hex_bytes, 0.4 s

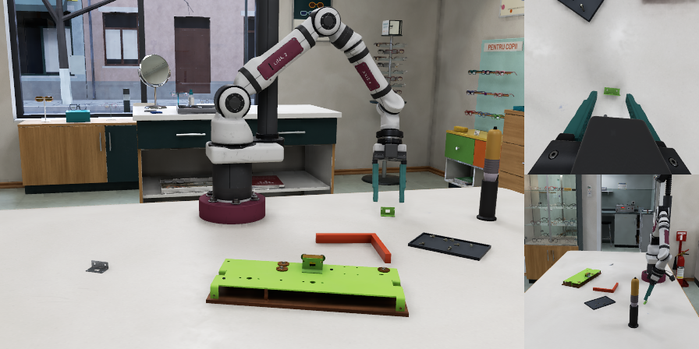R 329 340 1349, -4 95 -31, -99 0 12, 54. Camera 385, 0 20 98, 100 -1 0

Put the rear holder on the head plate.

7F87FE8A380080080069B
